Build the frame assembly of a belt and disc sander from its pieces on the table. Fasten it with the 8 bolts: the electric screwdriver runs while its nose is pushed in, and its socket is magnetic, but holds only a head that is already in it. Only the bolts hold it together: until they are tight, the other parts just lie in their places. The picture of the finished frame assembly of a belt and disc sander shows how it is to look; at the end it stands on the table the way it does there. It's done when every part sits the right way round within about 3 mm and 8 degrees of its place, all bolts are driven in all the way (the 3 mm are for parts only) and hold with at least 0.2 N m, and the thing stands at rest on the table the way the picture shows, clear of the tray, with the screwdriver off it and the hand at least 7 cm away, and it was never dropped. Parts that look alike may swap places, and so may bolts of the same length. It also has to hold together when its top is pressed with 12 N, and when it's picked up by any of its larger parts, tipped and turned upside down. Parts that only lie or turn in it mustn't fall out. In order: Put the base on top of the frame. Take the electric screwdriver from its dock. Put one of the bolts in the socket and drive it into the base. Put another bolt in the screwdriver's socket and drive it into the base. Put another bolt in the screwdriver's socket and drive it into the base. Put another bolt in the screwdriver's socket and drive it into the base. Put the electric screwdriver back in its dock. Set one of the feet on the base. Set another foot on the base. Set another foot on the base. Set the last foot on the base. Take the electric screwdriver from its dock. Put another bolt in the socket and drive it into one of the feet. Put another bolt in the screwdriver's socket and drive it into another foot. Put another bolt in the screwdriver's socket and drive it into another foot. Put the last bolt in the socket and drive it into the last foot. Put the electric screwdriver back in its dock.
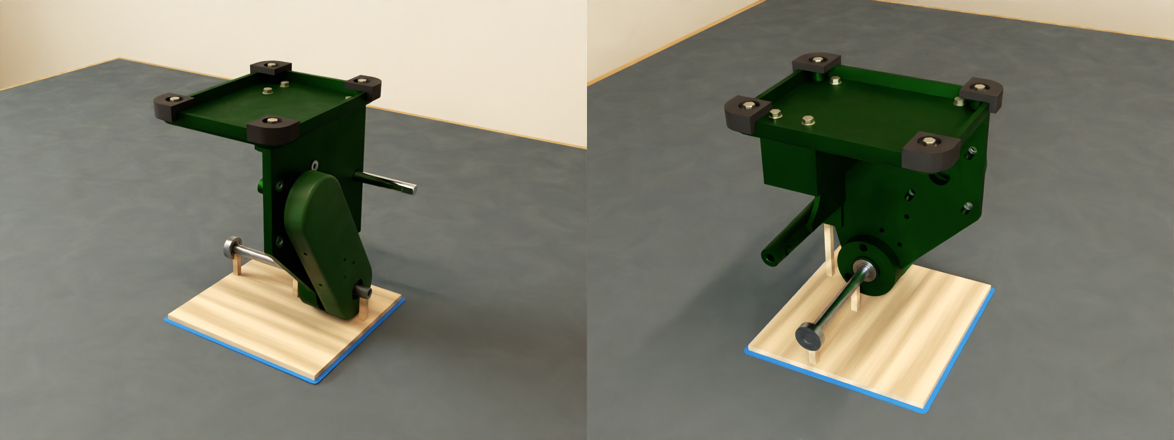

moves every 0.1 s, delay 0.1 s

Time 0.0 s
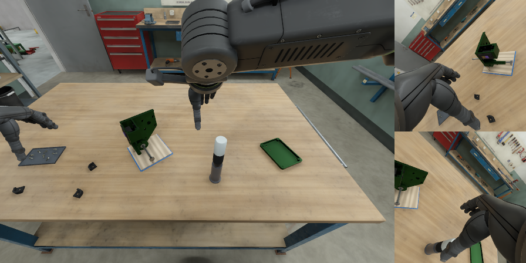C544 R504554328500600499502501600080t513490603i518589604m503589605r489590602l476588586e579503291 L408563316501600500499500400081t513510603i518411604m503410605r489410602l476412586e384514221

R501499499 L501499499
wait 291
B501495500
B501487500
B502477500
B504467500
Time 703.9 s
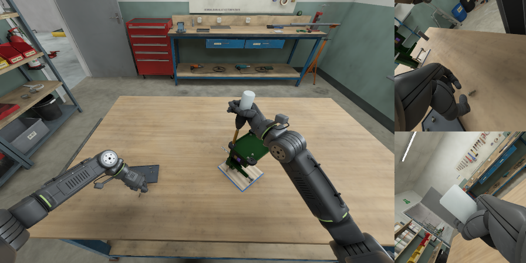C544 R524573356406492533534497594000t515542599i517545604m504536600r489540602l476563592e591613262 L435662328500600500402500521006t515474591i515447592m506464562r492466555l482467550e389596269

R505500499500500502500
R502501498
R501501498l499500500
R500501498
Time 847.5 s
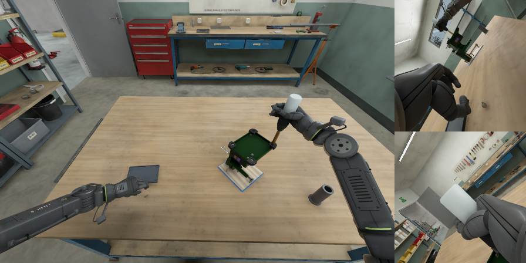C544 R561577358406499533533495594000t515543599i517545604m504535600r490540602l476556592e599610254 L440656326539586533415547476010t515476590i515444592m505464562r492466555l482467550e377586255

L502503503493517515500
L503503503493517516500
L503504503493517516500
L503504503493518516500
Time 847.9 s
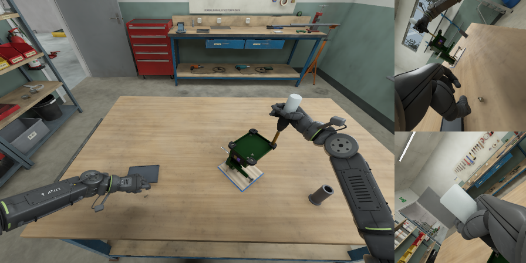C544 R561577358406499533533495594000t515543599i517545604m504535600r490540602l476556592e600610253 L441657327528594519405530492010t515476590i515444592m505464562r492466555l482467550e378582265

L503504504493518516500
L503504504493517515500
L503504504493516515500
L503503503493516514500
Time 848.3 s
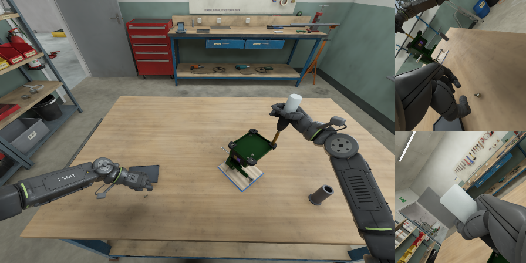C544 R561577358406499533533495594000t515543599i517545604m504535600r490540602l476556592e600610253 L441659328514599507401513510010t515476590i515444592m505464562r492466555l482467550e383581274

L503503503494514513500
L502502503495512511500
hold
L501500500499504504500
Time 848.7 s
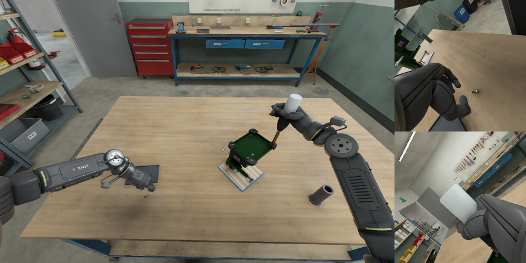C544 R561577358406499533533495594000t515543599i517545604m504535600r490540602l476556592e599610253 L442660329501600500403501523010t515476590i515444592m505464562r492466555l482467550e388580281

hold
hold
L500499500500500500500
hold
hold
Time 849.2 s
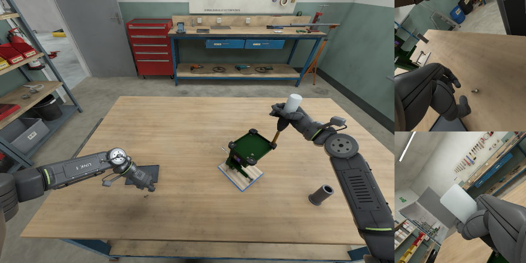C544 R561577358406499533533495594000t515543599i517545604m504535600r490540602l476556592e599610253 L442660329500600500403500525010t515476590i515444592m505464562r492466555l482467550e388580282

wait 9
L500501498500501500500
L500505495500503500500
L500510491500505500500i500501500
L500515489500507500500
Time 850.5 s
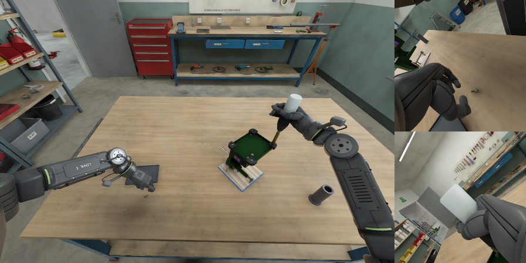C544 R561577358406499533533495594000t515543599i517545604m504535600r490540602l476556592e599610253 L442661328500600500404500526010t515476590i515444592m505464562r492466555l482467550e388580282

L499517490500508500500
L499516493500506500500
L499512495
L500507497
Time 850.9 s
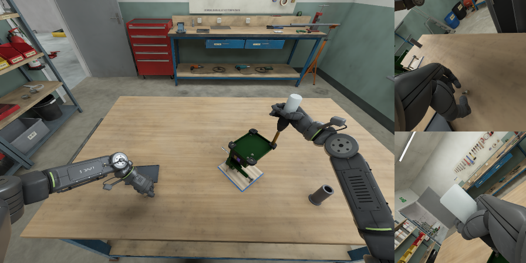C544 R561577358406499533533495594000t515543599i517545604m504535600r490540602l476556592e599610253 L441666325500600500406500533010t515477590i515445592m505464562r492466555l482467550e390583282

hold
hold
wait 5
Rr500499500 L500501499t500496500i500503500
Lt500498499i500503499
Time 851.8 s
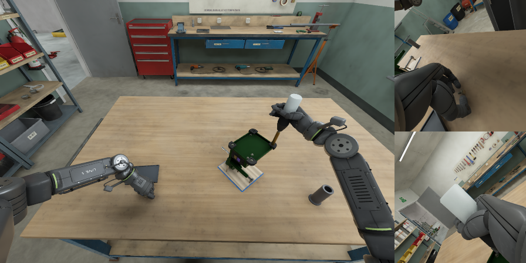C544 R561577358406499533533495594000t515543599i517545604m504535600r490540602l476556592e599610253 L441668325500600500406500534009t515476590i515445592m505464562r492466555l482467550e390584282

Rr500500501 Lt500495499i501505498m501500498r500500498l500500498
Lt500494498i501507497m501500497
Rr500501500 Lr500500497
L500500500m500500497l501500498
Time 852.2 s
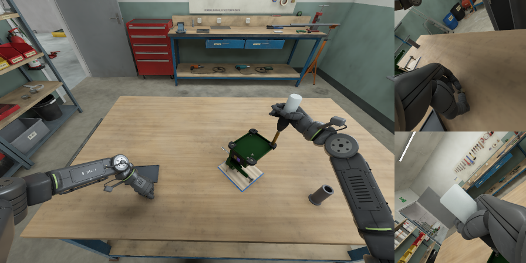C544 R561577358406499533533495594000t515543599i517545604m504535600r489541604l476556592e599610253 L441669325500600500406500534000t515470589i516452589m506464559r492466553l482467548e390584282

Rr500499499 L500501500t500503502i499496503m500500502r500500502l500500502
Rr501496498 Lm499500504r500500502l500500502
L500502499i499496502
Lt500503501i499496502r500500501l500500501
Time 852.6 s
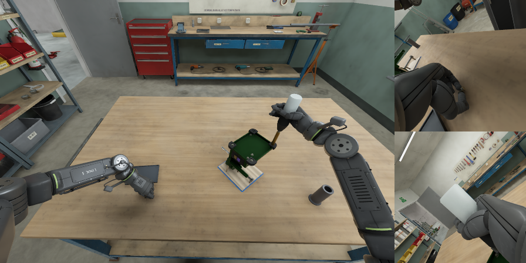C544 R561577358406499533533495594000t515543599i517545604m504535600r490539602l476556592e599610253 L441669325500600500406500534001t515471589i515451590m505464562r492466554l482467549e390584282

Rr500499500 L500502499t500502501i500498502r500500501
Lt500502502
L500501499t500498501i500501502
Lt500498500i500500501m500499500
Rr500499500 Lt500495498i500503499m500500498r500500498l500500498
Lt501493497i501505498m501500497
Rr500499500 Lr500500497l501500498
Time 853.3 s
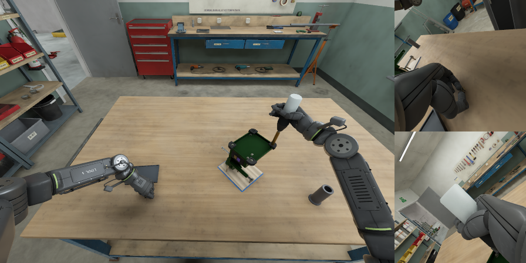C544 R561577358406499533533495594000t515543599i517545604m504535600r489540603l476556592e599610253 L441669325500600500406500534000t515467588i516452590m505464561r492466554l482467549e390584283

Rr501500500 Lt500497499m500500497l501500498
Lt500497499i500504499m500500497r500500498
Lr500500498l500500498
Rr500498499 Lt500496499m500500497r500500498l500500498
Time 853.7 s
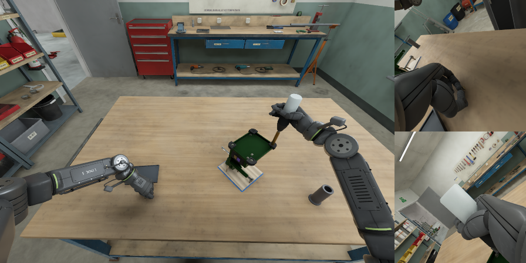C544 R561577358406499533533495594000t515543599i517545604m504535600r490541603l476556592e599610253 L441669325500600500406500534000t515466589i516453590m505464557r492466551l483467547e390584282

Rr500497498 L500502500i501504498r500500498
Li501505498m500500497r500500498l500500498
Rr500498499 Lr500499498l500499498
Rr500500501 Lm500499498
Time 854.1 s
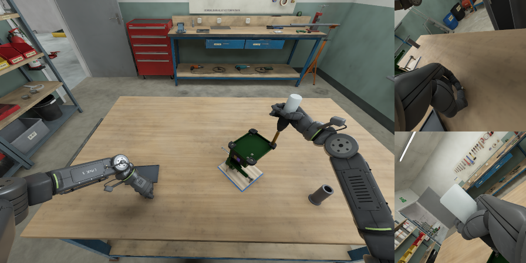C544 R561577358406499533533495594000t515543599i517545604m504535600r490539602l476556592e599610254 L441669325500600500406500534000t515466589i516453590m505464554r492466549l482467544e391584283

Lr500499499
Rr500499500 Lr500499499l500499499
Rr500499499 Lm500499499
Le500515491
Lr499499499
Rr501498499 L499502499t501496498
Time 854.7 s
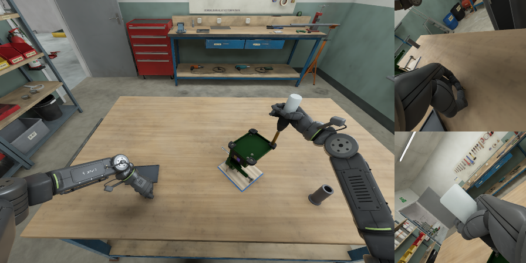C544 R561577358406499533533495594000t515543599i517545604m504535600r490540602l476556592e599610254 L441669325500600499406501534000t515466589i516454590m505462552r492465548l482465543e390587281

hold
hold
Rr499500500
Lt500497499i500503499
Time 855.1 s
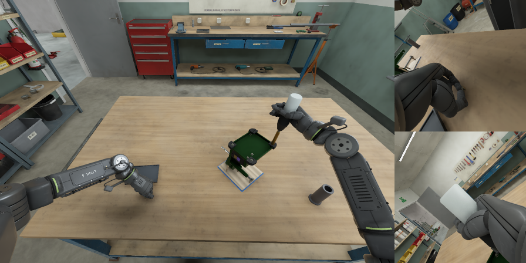C544 R561577358406499533533495594000t515543599i517545604m504535600r490540602l476556592e599610254 L441668325500600500406500534000t515466589i516454590m505462552r491464547l482465543e390587280

hold
Rr501498500
Lt500498499
Lm500500501
Rr500499500 Li500502500
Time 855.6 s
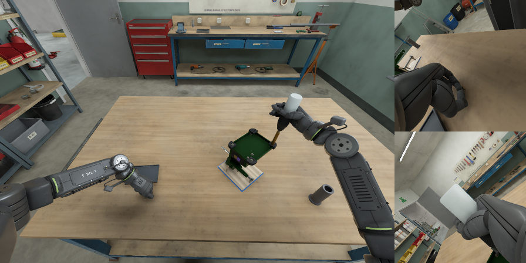C544 R561577358406499533533495594000t515543599i517545604m504535600r490540603l476556592e599610254 L441668325500600500406500534000t515466589i516454590m505462552r491464547l482465543e390587280

hold
Rr499500500 Lr500500501l500500501
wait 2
R500500499r501499499
R500496500
R499492499r501498499 L499501500
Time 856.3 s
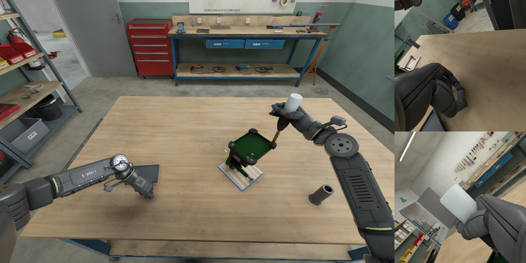C544 R561576358406499533533495594000t515543599i517545604m504535600r489541603l476556592e600609254 L441668325500600500406500534000t515466589i516454590m505462553r491464548l482465544e390587280

R496487498498500502500r501497499 L500499499
R491483496496500504500 L500498499
R483482492493500506500r500498499 L499495499m500501501
R476487489490500508500r500499500 L499491498
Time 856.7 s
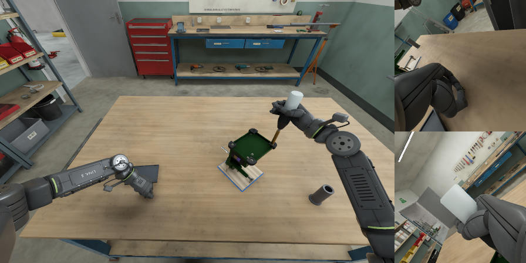C544 R559573357406497533533499594000t514543599i517545604m504535600r490539602l476556592e601607254 L441668324500600499406500534000t515466589i516453591m505462553r491464548l482465544e389587279

R468494486487500510500 L500488498501499499500
R462501485484500512500 L501486498501498498500t501497499i501503499
R458505484482499513500r500499500 L501487498502495496500
R456506483481499513500 L500489498503492494500
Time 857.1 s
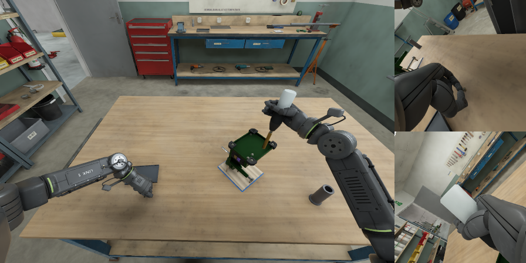C544 R548571353406491534532518593000t514543599i517545604m504535600r490540603l476556592e599610254 L441664324501600500406501533000t515466589i516454591m505463554r491464548l482465544e387585278

R456506483481499513500 L501491498503489491500
R456507482482499513500r500499499 L501493497504487489500
R455508481485499514500 L502494497505486488500
R454510481489499514500 L503495496505486488500
